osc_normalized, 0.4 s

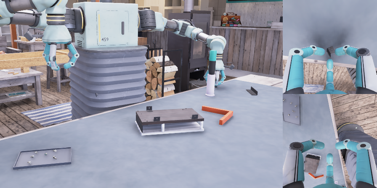R 374 -331 214, 0 0 -100, -85 53 0, 32, tips 0 -24 133, 21 12 133, -21 12 133. L 187 605 12, 4 -4 -100, 82 -57 5, 30, tips 0 23 132, 20 -12 133, -20 -11 133. Base. Camera 1345 -570 389, -83 49 -26, 50 86 1

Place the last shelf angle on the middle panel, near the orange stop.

[0.000, 0.000, 0.000, 0.000, 0.000, 0.000, 0.55, 0.000, 0.000, 0.000, 0.000, 0.000, 0.000, 0.000, 0.000, 0.000, -0.011, 0.005, -0.022, 0.016, 0.031, -0.050, 0.57, 0.000, 0.000, 0.000, 0.000, 0.000, 0.000, 0.000, 0.000, 0.000, 0.000, 0.000, 0.000]
